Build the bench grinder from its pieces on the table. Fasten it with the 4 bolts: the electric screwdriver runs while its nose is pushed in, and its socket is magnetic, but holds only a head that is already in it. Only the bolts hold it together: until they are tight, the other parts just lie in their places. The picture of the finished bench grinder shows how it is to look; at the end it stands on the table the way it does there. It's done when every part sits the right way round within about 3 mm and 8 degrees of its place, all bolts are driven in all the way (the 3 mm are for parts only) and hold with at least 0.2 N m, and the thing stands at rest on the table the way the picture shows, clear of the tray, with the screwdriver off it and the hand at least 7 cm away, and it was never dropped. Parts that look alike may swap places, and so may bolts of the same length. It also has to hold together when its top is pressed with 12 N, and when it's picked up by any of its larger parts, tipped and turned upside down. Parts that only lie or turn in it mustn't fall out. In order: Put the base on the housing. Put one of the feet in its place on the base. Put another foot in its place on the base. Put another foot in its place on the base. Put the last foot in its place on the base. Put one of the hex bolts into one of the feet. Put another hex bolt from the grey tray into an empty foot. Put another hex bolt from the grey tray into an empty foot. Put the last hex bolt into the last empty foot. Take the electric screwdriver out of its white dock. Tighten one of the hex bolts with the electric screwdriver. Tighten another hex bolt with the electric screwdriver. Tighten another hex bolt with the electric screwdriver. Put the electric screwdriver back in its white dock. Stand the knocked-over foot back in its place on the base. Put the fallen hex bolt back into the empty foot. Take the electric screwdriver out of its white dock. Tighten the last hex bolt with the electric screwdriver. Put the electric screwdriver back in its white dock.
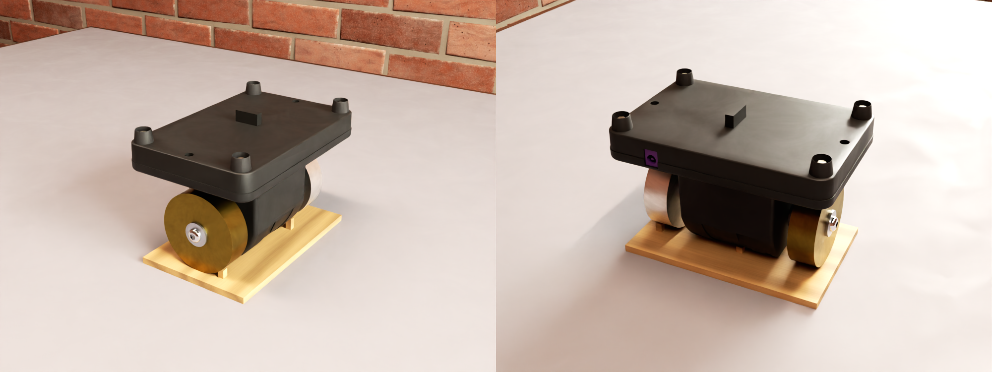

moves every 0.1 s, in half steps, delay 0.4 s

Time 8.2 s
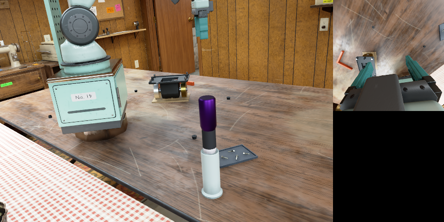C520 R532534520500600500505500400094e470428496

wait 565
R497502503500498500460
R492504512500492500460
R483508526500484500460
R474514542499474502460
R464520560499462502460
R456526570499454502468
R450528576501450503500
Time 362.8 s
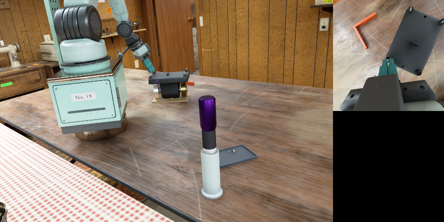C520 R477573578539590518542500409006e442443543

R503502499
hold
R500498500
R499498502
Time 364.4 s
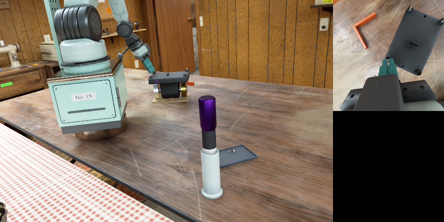C520 R477573577539590518542500409006e442443543

hold
hold
hold
hold
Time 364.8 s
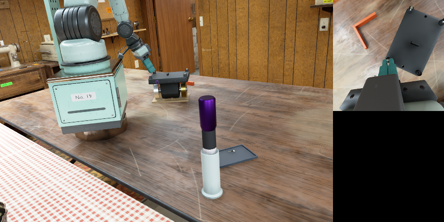C520 R477573578539590518542500409006e442443544

hold
hold
hold
hold
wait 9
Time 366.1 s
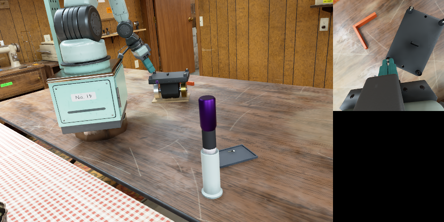C520 R477573578539590518542500409006e442443544

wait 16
R500502500
hold
hold
R500502500
hold
R500502500
R500502500
R500502500
R500502500
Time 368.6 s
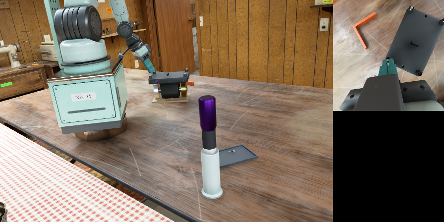C520 R477573578539590518542500409006e442443544

hold
hold
hold
hold
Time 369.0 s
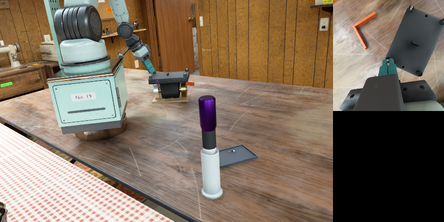C520 R477574578539590518542500409006e442443544

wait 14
R500500500500500500520
hold
hold
hold
hold
hold
hold
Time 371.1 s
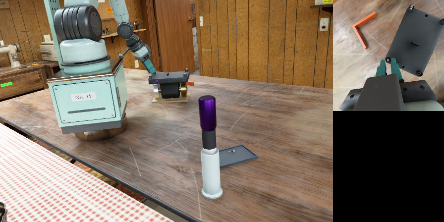C520 R477574578539590518542500409025e443444544

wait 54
R500496500
R500486500
R508476496500502500510
R521472486
R541476471499504502500
R564482458499508502500
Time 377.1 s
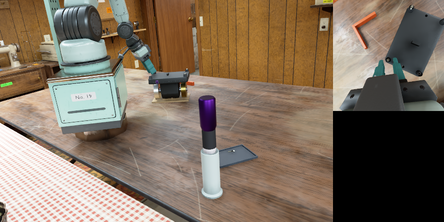C520 R477574578539590518542500409026e442443544

R577490451500508500500
R581492451500508500500
R582492447500510500500
R577494443499510502500
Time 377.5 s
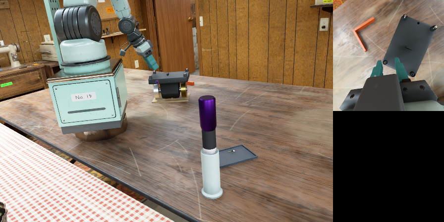C520 R482568575539590518540500409036e442439540

R572494441499508502500
R572492439500508500500
R567492435500508500500
R561496434500508500500
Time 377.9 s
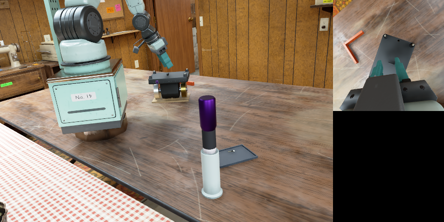C520 R500566564540591515534500406036e454438534

R559496429500510500500
R559496422500510500500
R555496421500508500500
R551496420500508500500
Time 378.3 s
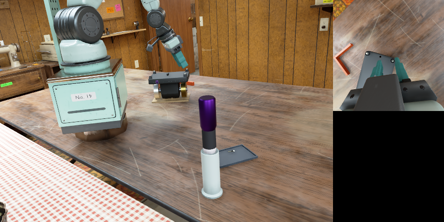C520 R516565550540591512528500404036e466436525

R547498419500508500500
R543498417500510500500
R538500414500510500500
R535502410500508500500
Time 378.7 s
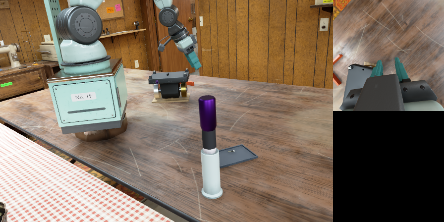C520 R528564534540591510522501402036e475436513

R527504410500508500500
R520506406500508500500
R518506405498508499500
R520506406498508499500
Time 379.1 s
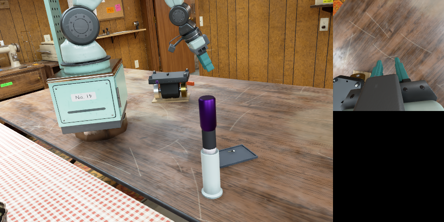C520 R538564515541591507515501401036e482436500

R517508407500508500500
R514510412500508500500
R508514410500508500500
R502520410500508500500
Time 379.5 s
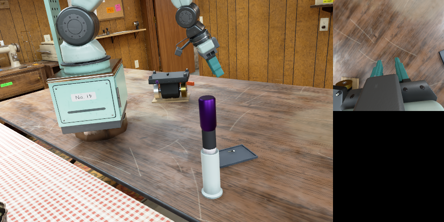C520 R543565495541591504509500400036e487437485

R495528410500508500500
R488536414500508500500
R485540417501508498500
R485542415499508497500
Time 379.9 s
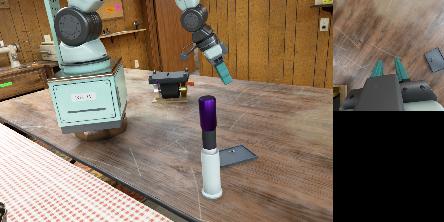C520 R547567475541591502503500400036e489439470

R483542415498508499500
R480542412500508500500e488538420
R480540414500508500500
R482540412500508500500
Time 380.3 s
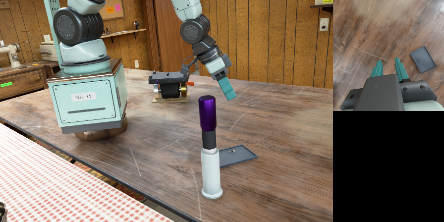C520 R545574456541591499497501400036e490445453

R488542427500506500500
R494546446500504500500
R500544468
R502532488498502499500
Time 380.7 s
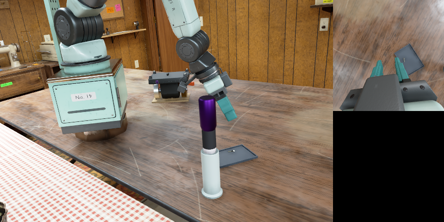C520 R541583437542591497492500400036e488454437

R503522499
hold
hold
hold
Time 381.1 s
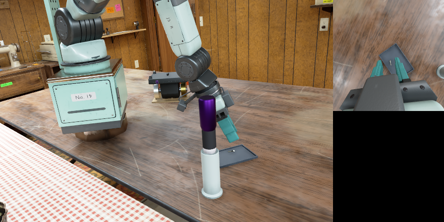C520 R540593425541591496489500401036e487463426

hold
hold
hold
hold
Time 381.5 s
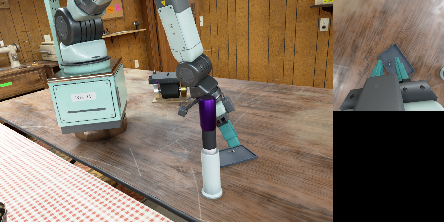C520 R540596425542591495488500401036e489465426

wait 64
R501500498500500500475
hold
R500502500
R502508501500498500500
R502512501
R502514501
R504516501500498500500
R504516501
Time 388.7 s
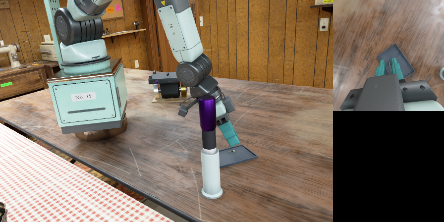C520 R540596425542591495488500401014e489465426

R502514501500498500500
R500514500
R501512498
R501508498
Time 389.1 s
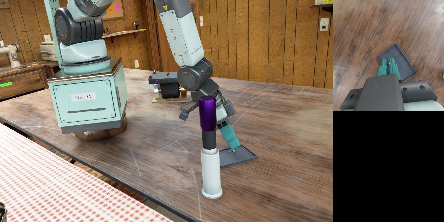C520 R541599425542591495489500401011e490468425

R500504500
hold
R500502500
hold
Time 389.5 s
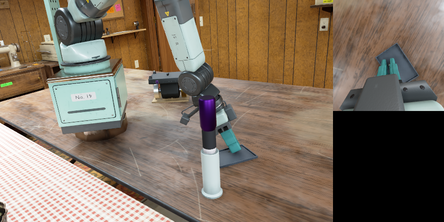C520 R541602425542591496490500400011e491471424

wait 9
R500502500500500500489
hold
hold
hold
hold
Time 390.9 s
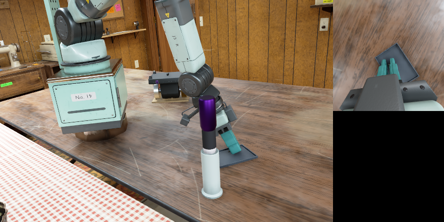C520 R541602425542591496490500400011e491472424

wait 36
R500500500
R498496499
R498492499500496500500
R498488499500488500500
R497490501500476500500
R496494501500464500500
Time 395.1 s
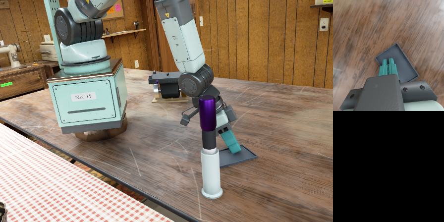C520 R541602424542591496490500400006e491472424

R491498501502454501500
R490498499502450501500
R492500499501454498500
R494502500501458498500
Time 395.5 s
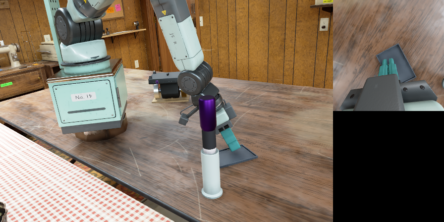C520 R540600424542591499500500400006e488470421

R494504500500468500500
R496506501500480500500
R497508501500488500500
R500508500
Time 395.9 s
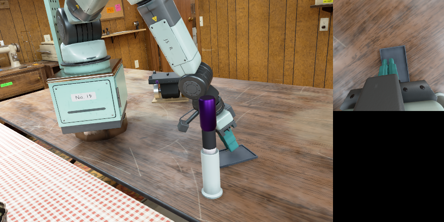C520 R538600425539591516538500407006e478474411

R501506498
R500504500
R500502500500500500514
R500502500500500500510
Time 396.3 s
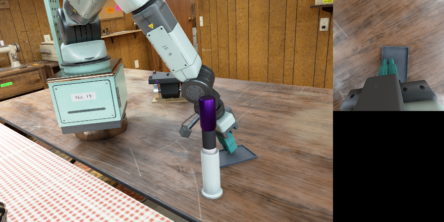C520 R538601425536591521551500414006e474479406

hold
hold
hold
hold
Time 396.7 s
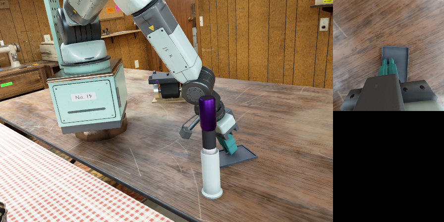C520 R538602425536591521551500414006e474480406

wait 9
R500498500
R500494500
R500488500499500502520
R500482500495502509500
R499484502489502520500
R499490502484500531500
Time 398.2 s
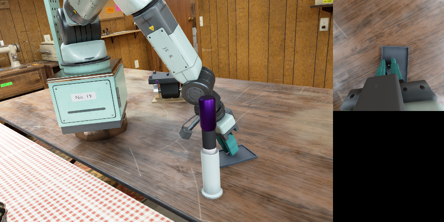C520 R538602424536591521551500414016e474479406

R498494499478500541500
R499494497475502545500e599476616
R501492498475502545500
R501494498475500546500
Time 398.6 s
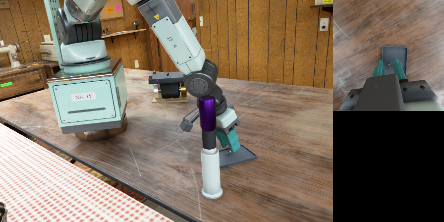C520 R537599425530594517550500413036e479474412

R499496497475500546500
R500496500475502546500
R498496499475502546500
R498496499475500546500
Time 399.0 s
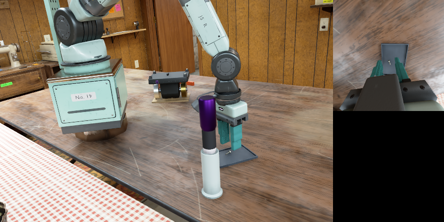C520 R537598424499600501549501413036e498468434

R498496499475500545500
R497498497475502545500
R497498497475502545500
R498498499479500539500
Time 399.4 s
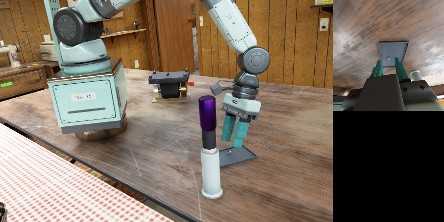C520 R537597424465592483548501412036e511477451

R497498501484500531500
R497498501489500522500
R498500499492500512500
hold
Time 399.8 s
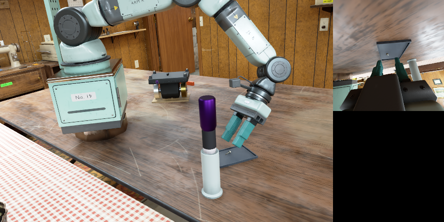C520 R537596424437571467547501412036e519496461

hold
hold
R500500500
hold
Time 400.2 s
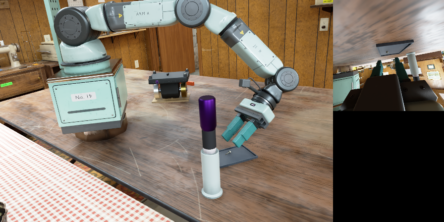C520 R536595424427556462546500411036e521508465

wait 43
R500500500500500500475
hold
R499502497
R497506497500498500500
R495508496500496500500
R494510498500494500500
R494512498500494500500
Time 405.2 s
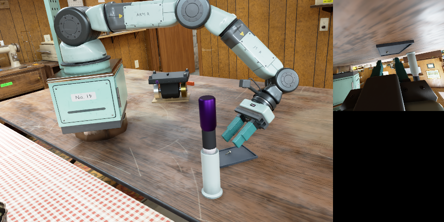C520 R536595424427556461547500411030e521508465

R494514498500496500500
R497514497
R498514499500498500500
R498512499
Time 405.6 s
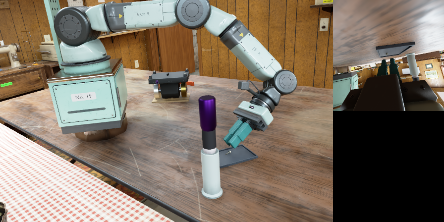C520 R535597423428556459549500413011e521508465

R500508500
R500504500
R500502500
hold
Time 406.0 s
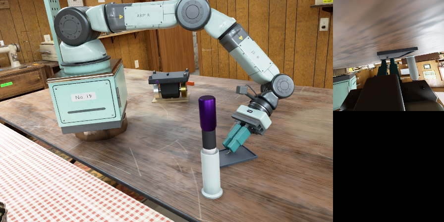C520 R535599423428556458551500414011e521510465

hold
hold
hold
hold
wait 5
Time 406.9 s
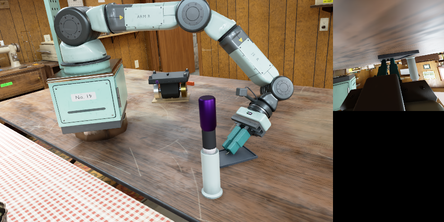C520 R535601423429556457551500414011e521511465

hold
R500502500500500500489
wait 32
Re498496487
Re495496471
R498502499e493498464
Re491500463
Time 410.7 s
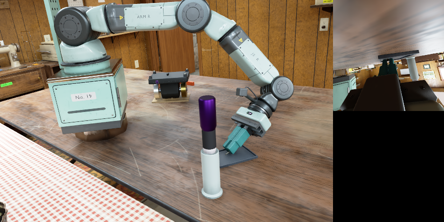C520 R535601423429555457551500414006e521511465

Re489502463
R500500500e489504463
R501494503
R503484503
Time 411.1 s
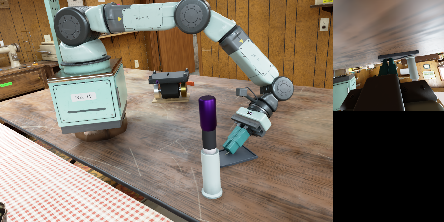C520 R535601423429556457551500414006e520510461

R508470513501500498500
R511462525499502496500
R514464547497504489500
R513474569497506482500e500444519
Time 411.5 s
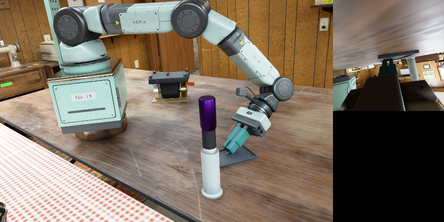C520 R535601423429556457551500414006e519511454

R512480586497508478500
R513482590497510476500
R514484593496510473500
R513486590495508475500
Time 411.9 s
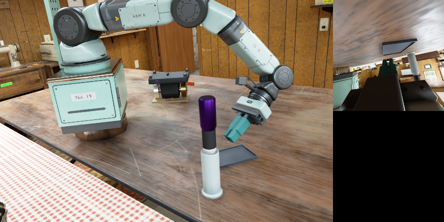C520 R537594429431559458550497413006e519502456

R508484591497508476500
R503482594498510474500e491448535
R496482591498510474500
R490484589497510476500
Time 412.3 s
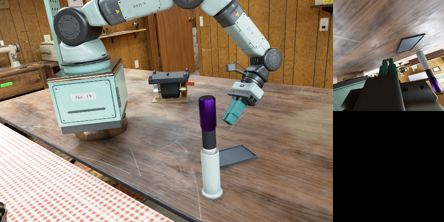C520 R539590448440569460543485411006e519490463

R485484592498512474500
R481482591500512475500
R477480589500512475500e477450539
R472480592500512475500
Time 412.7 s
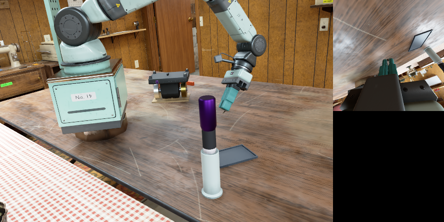C520 R540586468452579462533476409006e517479472

R469480589502512475500
R465480588502514473500
R462482586502514473500
R459484581502514473500
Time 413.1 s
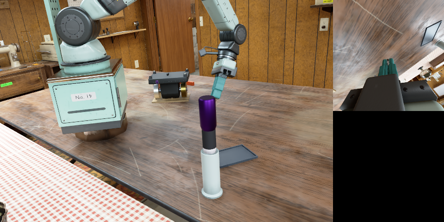C520 R536582488465587464520469407006e513468482

R454482578502514473500
R447480580504514474500
R443480578504514474500
R439480577505516472500e437462558
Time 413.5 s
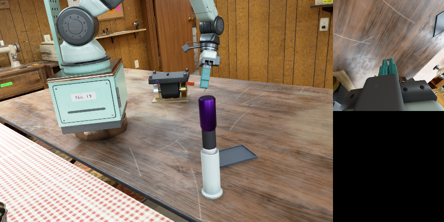C520 R528578507480592468504468405006e505457494

R438482568507516473500
R434482567507516473500
R432482562509516473500
R427480558509516473500
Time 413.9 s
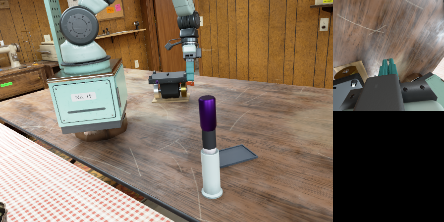C520 R517574525496596472488471405006e494448508

R423480555509516473500
R420480552509516471500
R418480547511516472500
R417482543510516474500
